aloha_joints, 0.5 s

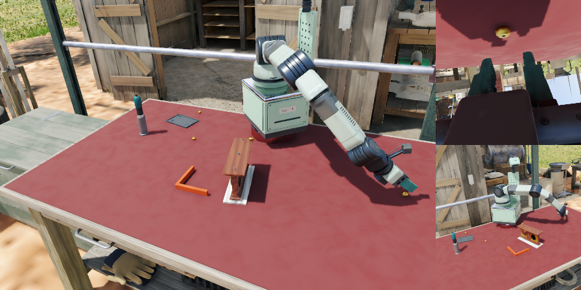R joints -75 81 35 70 28 33 67, -212 579 51, -75 14 -64, -18 -98 0, 36. Camera 602 1271 760, -22 -84 -50, -95 29 -7
[-1.311, 1.413, 0.619, 1.223, 0.497, 0.570, 1.175, 0.38]

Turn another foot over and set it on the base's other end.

[-1.308, 1.425, 0.624, 1.221, 0.498, 0.563, 1.164, 0.35]
